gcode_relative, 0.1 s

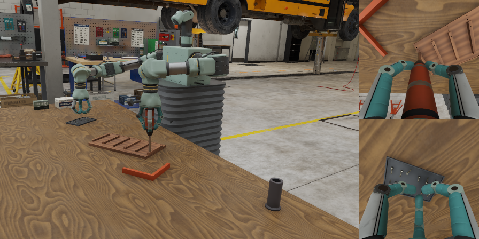R 584 -220 45, 0 0 -100, -94 -35 0, 14, tips 0 -15 133, 13 7 133, -13 7 133. L 493 438 129, -1 0 -100, 50 -87 -1, 27, tips 0 22 145, 18 -10 145, -19 -9 145. Base. Camera 1074 1505 502, -54 -80 -27, -83 55 4

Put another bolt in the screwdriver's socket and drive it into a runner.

T1 G91 G1 X0.0 Y0.0 Z0.0 A0.0 B0.0 C0.0 S13.5
T2 G91 G1 X-0.7 Y2.6 Z0.4 A-1.4 B-0.4 C0.0 S11.7
